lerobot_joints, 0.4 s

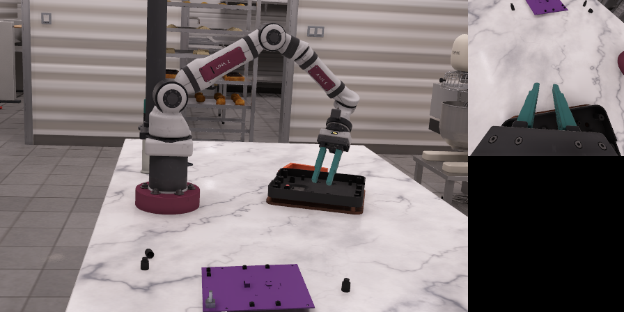R joints -7 52 80 -58 93 -65, 395 -71 99, -35 -54 -76, -85 52 2, 27. Camera -8 -1574 498, 11 97 -22, 99 -10 5
{"j1.pos": -7.2, "j2.pos": 52.2, "j3.pos": 79.8, "j4.pos": -58.0, "j5.pos": 93.4, "j6.pos": -65.3, "grip.pos": 34}

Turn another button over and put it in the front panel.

{"j1.pos": 6.6, "j2.pos": 46.1, "j3.pos": 83.9, "j4.pos": -44.5, "j5.pos": 79.9, "j6.pos": -66.5, "grip.pos": 34}
